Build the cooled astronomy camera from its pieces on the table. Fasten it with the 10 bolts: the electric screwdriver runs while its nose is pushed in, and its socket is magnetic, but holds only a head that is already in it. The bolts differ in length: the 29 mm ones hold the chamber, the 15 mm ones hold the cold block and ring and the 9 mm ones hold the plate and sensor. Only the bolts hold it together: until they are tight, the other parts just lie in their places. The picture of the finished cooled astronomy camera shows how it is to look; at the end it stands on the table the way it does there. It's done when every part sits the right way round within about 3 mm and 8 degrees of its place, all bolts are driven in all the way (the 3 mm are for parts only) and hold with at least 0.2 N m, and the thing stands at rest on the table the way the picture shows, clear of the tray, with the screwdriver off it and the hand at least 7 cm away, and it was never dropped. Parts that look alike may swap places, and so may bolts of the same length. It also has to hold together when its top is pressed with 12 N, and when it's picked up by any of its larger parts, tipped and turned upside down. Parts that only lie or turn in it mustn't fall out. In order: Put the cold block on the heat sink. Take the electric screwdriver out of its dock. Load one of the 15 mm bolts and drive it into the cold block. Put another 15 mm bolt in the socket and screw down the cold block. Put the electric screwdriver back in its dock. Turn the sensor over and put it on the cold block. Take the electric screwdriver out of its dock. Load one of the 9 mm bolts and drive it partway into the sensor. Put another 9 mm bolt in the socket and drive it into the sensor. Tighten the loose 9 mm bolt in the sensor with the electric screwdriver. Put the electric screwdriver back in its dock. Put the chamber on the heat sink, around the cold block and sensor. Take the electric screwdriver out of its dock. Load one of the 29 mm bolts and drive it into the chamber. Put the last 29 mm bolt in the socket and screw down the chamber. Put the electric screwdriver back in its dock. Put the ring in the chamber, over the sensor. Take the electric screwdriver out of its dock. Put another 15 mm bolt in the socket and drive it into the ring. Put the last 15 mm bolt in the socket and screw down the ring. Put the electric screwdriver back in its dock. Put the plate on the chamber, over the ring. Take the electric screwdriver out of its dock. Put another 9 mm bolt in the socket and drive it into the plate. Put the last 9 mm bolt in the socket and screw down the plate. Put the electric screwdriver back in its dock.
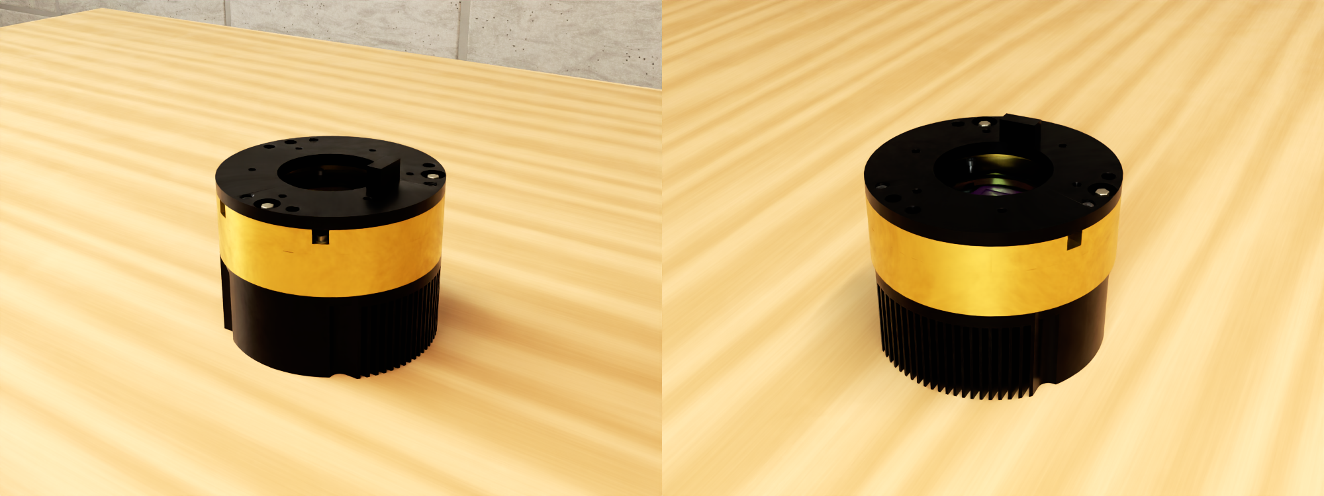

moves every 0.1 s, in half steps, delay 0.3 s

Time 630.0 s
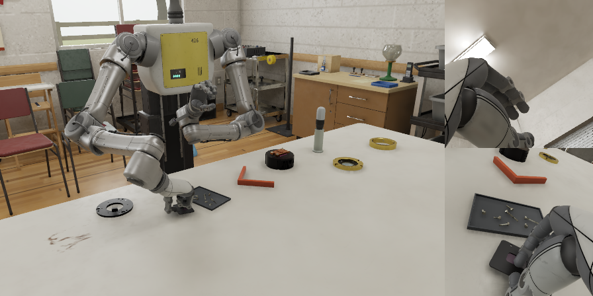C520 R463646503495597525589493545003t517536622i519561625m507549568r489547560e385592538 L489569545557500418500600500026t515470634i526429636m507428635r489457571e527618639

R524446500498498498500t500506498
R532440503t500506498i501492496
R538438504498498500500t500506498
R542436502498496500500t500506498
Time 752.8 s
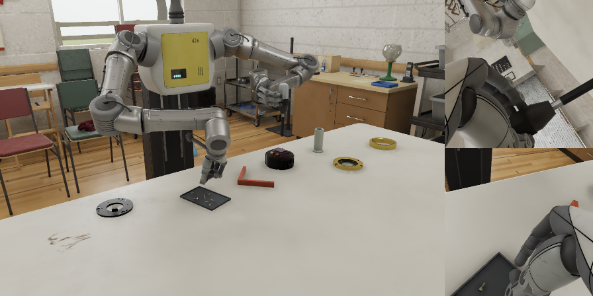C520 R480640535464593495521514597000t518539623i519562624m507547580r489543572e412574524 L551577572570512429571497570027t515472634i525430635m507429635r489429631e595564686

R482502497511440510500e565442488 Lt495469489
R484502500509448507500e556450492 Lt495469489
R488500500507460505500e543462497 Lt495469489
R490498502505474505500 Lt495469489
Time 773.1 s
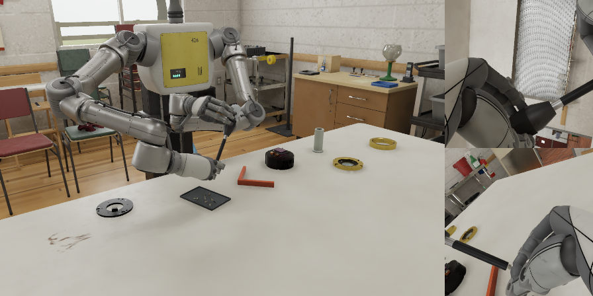C520 R492613511537541584589511456000t519545622i520556623m507548568r489547560e381559522 L504584531589538474500557582027t515472634i525430635m507429635r489429631e525602615

Rt501508496 Lt497469489
Rt501508496 Lt497469489
Rt501508496 Lt497469489
Rt501508496 Lt497469489
Rt501508496 Lt497469489
Rt501508496 Lt497469489
Rt501508496 Lt497469489
Rt501508496 Lt497469489
Rt501508496 Lt497469489
Rt501508496 Lt497469489
Rt501508496 Lt497469489
Rt501508496 Lt497469489
Rt501508496 Lt497469489
Rt501508496 Lt497469489
Rt501508496 L500498502t497469489e505490491
Rt501508496 Lt497469489
Rt501508496 L500498502t497469489
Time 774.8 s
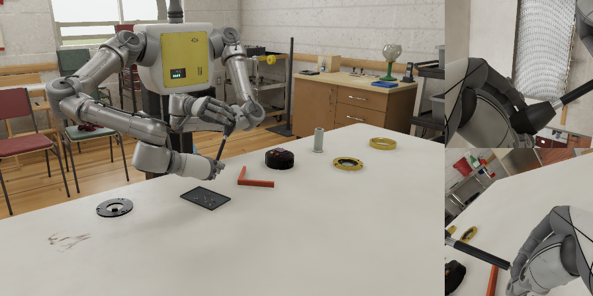C520 R492613511537541584589511456000t519545622i520556623m507548568r489547560e381559522 L504585531589538474500557582027t515472634i525430635m507429635r489429631e525602615

Rt501508496 Lt497469489
Rt501508496 Lt497469489
Rt501508496 Lt497469489
Rt501508496 Lt497469489
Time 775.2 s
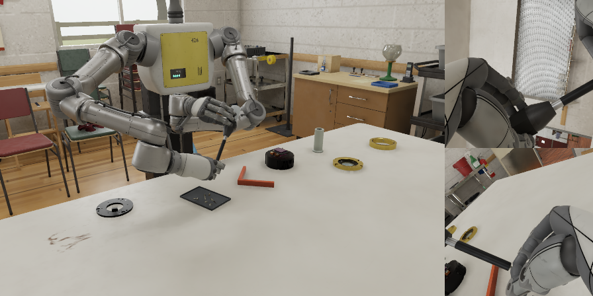C520 R492613511537541584589511456000t519545622i520556623m507548568r489547560e381559522 L503585531589538474500557582027t515472634i525430635m507429635r489429631e526601614

Rt501508496 Lt497469489
Rt501508496 Lt497469489
Rt501508496 Lt497469489
Rt501508496 Lt497469489
Rt501508496 Lt497469489
Rt501508496 Lt497469489
Rt501508496 Lt497469489
Rt501508496 Lt497469489
Rt501508496 Lt497469489
Rt501508496 Lt497469489
Rt501508496 Lt497469489
Rt501507496 Lt497469489
Rt500506497i500497499 Lt497469489
Rt500505497 Lt497469489
Ri500498499m500500501 Lt497469489
Rt500504498r500499501 Lt497469489
Ri500499500m500500502r500499502 Lt497469489
Rm500500502 Lt497469489
Rm500500503r500499502 Lt497469489
Rt500503499i501497499r500499502 Lt497469489
Rt500501500i501497498m500499502 Lt497469489
Lt497469489
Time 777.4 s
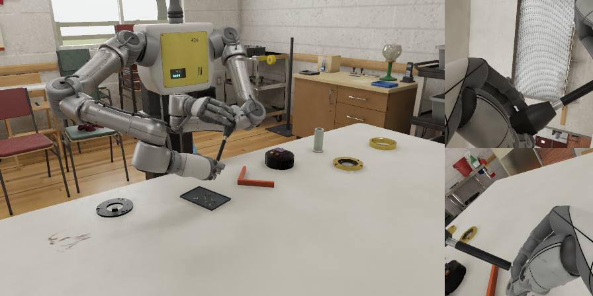C520 R492613511537541584589511456000t519546621i519557624m507548571r489545563e381559522 L503585531589538474500557582027t515472634i525430635m507429635r489429631e525601614

Rm500500501r500500501 L501494504t497469489
L503490507t497469489e507494495
L504490511t497469489
L504490511t497469489
Rm499500501 L503490509t497469489
L501492504t497469489
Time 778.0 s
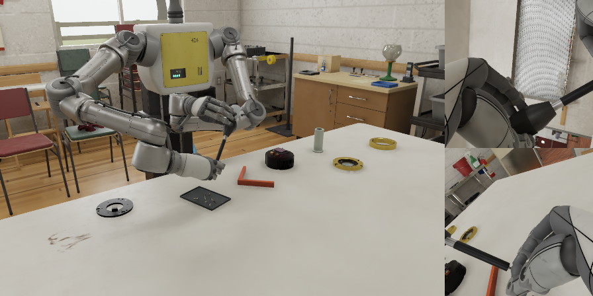C520 R492613511537541584589511456000t519546622i520556623m507548573r489545565e381560522 L504584531589538474500557582027t515472634i525430635m507429635r489429631e527600614

Lt497469489
Lt497469489r500505498
Lt497469489
L501496504t497469489
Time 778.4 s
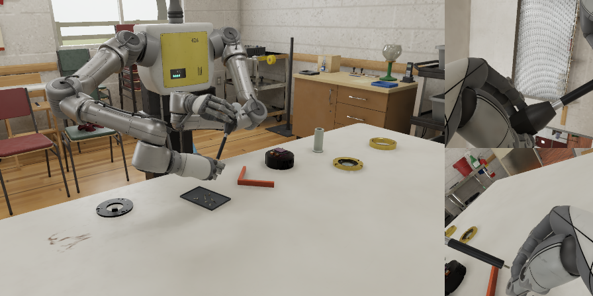C520 R492613511537541584589511456000t519546622i520556623m507548573r489545565e381560522 L504583532589538474500557582027t515472634i525430635m507429635r489429631e527600614

Lt497469489r500504499
Lt497469489
Lt497469489
Lt497469489
Lt498469489
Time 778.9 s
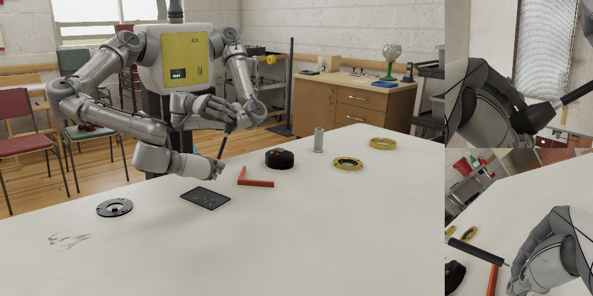C520 R492613511537541584589511456000t519546622i520556623m506548573r489545565e381560522 L504583532589538474500557582027t515472634i525430635m507429635r489429631e527600614

Lt498469489
Lt498469489
Lt498469489
Lt498469489
Lt498469489
Lt498469489
Lt498469489
Lt498469489
Lt498469489m499507498
Lt498469489
Lt498469489
Lt498469489
Lt498469489
Lt498469489
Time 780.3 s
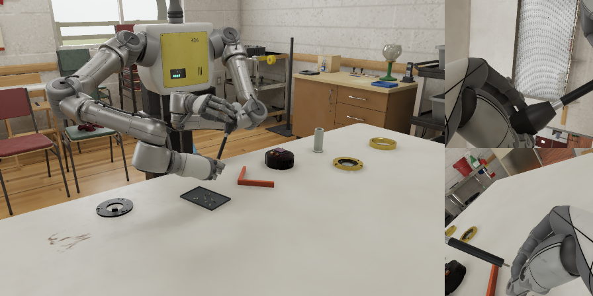C520 R492613511537541584589511456000t519546622i520556623m506548573r489545565e381560522 L504583532589538474500557582027t515472634i525430635m507429635r489429631e527600614

Lt498469489
Lt498469489
Ri500498499r500500501 L503498507500500498500t498469489
Rt500499500i500501500m500500502r500499503 L508496513503502496500t498469489
Rt499495500i499504500m500499505r500499505 L518496525503506494500t498469489
Rt499493501i499505501m500500506r500499506 L532498541505510493500t498469489
